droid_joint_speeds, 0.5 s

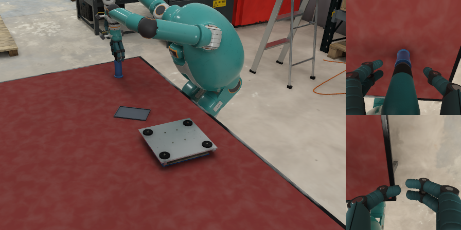R joints 78 112 -31 126 -67 91 -45, 385 -347 139, 0 0 -100, 0 -100 0, 8, tips 0 -13 129, 12 12 130, -12 12 130. L joints 135 29 -80 87 -74 90 -4, 455 -89 119, -1 2 -100, 0 -100 -2, 79, tips 0 49 145, 12 -48 146, -12 -48 146. Torso joints 322. Base. Camera 1139 1712 913, -43 -74 -52, -87 49 2

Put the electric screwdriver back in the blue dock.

[0.00, 0.00, 0.00, 0.00, 0.00, 0.00, 0.00, 0.94, 0.000, 0.000, 0.000, 0.000, 0.000, 0.000, 0.000, 0.000, 0.000, 0.11, 0.02, 0.08, -0.07, 0.10, 0.13, -0.04, 0.36, 0.000, 0.000, 0.000, 0.000, 0.000, 0.000, 0.000, 0.000, 0.000, 0.000, 0.000, 0.000, 0.000]
